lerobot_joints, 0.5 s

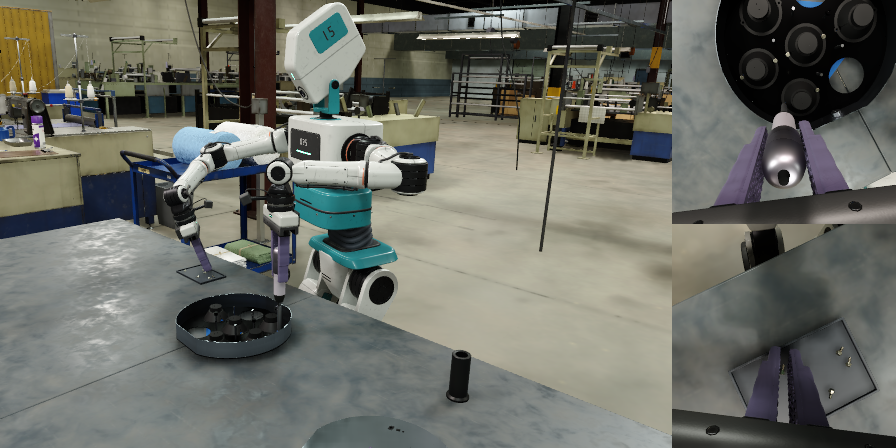R joints 75 31 -96 80 -82 82 65, 428 -146 778, -32 11 -94, 31 95 0, 10. L joints 91 76 -91 111 -90 90 30, 402 375 926, 1 0 -100, -10 -100 0, 36. Torso joints 358. Base. Camera 932 1530 1409, -49 -83 -27, -86 50 3
{"right_j1.pos": 74.7, "right_j2.pos": 31.1, "right_j3.pos": -96.2, "right_j4.pos": 79.7, "right_j5.pos": -81.9, "right_j6.pos": 81.9, "right_j7.pos": 64.8, "right_grip.pos": 8, "left_j1.pos": 91.2, "left_j2.pos": 75.8, "left_j3.pos": -91.1, "left_j4.pos": 111.5, "left_j5.pos": -89.5, "left_j6.pos": 89.9, "left_j7.pos": 30.4, "left_grip.pos": 28, "t1.pos": 358.3, "forward.pos": 0.0, "left.pos": 0.0, "turn_left.pos": 0.0}

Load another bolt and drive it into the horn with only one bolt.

{"right_j1.pos": 74.5, "right_j2.pos": 31.0, "right_j3.pos": -96.2, "right_j4.pos": 79.5, "right_j5.pos": -81.9, "right_j6.pos": 81.7, "right_j7.pos": 64.7, "right_grip.pos": 8, "left_j1.pos": 90.6, "left_j2.pos": 75.9, "left_j3.pos": -91.4, "left_j4.pos": 111.1, "left_j5.pos": -89.6, "left_j6.pos": 88.9, "left_j7.pos": 30.0, "left_grip.pos": 0, "t1.pos": 357.9, "forward.pos": -0.1, "left.pos": 0.1, "turn_left.pos": 0.0}
